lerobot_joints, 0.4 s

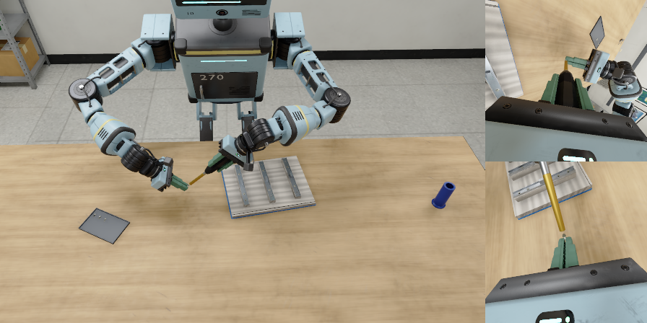R joints 104 50 -96 93 -60 48 -64, 525 -155 830, 0 69 -73, 100 -1 0, 2. L joints 105 27 -79 92 101 -56 58, 528 -35 939, -2 -70 -71, 0 -71 70, 29. Torso joints 395. Base. Camera 1385 19 1871, -68 3 -73, 4 100 0
{"right_j1.pos": 104.1, "right_j2.pos": 49.9, "right_j3.pos": -95.5, "right_j4.pos": 93.5, "right_j5.pos": -60.0, "right_j6.pos": 48.0, "right_j7.pos": -64.2, "right_grip.pos": 1, "left_j1.pos": 105.2, "left_j2.pos": 26.5, "left_j3.pos": -79.2, "left_j4.pos": 92.2, "left_j5.pos": 101.4, "left_j6.pos": -56.0, "left_j7.pos": 58.0, "left_grip.pos": 27, "t1.pos": 394.8, "forward.pos": 0.0, "left.pos": 0.0, "turn_left.pos": 0.0}

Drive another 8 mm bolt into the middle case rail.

{"right_j1.pos": 104.8, "right_j2.pos": 49.6, "right_j3.pos": -95.3, "right_j4.pos": 93.9, "right_j5.pos": -60.1, "right_j6.pos": 48.6, "right_j7.pos": -63.6, "right_grip.pos": 0, "left_j1.pos": 105.2, "left_j2.pos": 26.6, "left_j3.pos": -79.2, "left_j4.pos": 92.3, "left_j5.pos": 101.4, "left_j6.pos": -56.0, "left_j7.pos": 58.0, "left_grip.pos": 0, "t1.pos": 394.9, "forward.pos": 0.0, "left.pos": 0.2, "turn_left.pos": 0.0}
